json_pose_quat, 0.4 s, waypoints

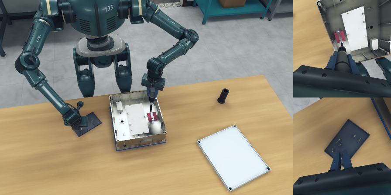R 447 -166 803, -35 8 -93, 21 98 0, 9. L 421 230 957, 1 0 -100, -49 -87 0, 30. Base. Camera 1213 -8 1978, -60 16 -79, 20 98 4
{"right": {"position": [0.447, -0.166, 0.803], "rotation": [0.180, -0.105, -0.978, -0.020], "gripper": 0.009}, "left": {"position": [0.421, 0.230, 0.957], "rotation": [0.001, -0.967, 0.255, -0.003], "gripper": 0.030}, "base": [0.000, 0.000, 0.000]}

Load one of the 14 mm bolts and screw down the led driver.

{"right": {"position": [0.448, -0.167, 0.792], "gripper": 0.010}, "left": {"position": [0.421, 0.231, 0.963], "rotation": [0.000, -0.967, 0.255, -0.004], "gripper": 0.000}}
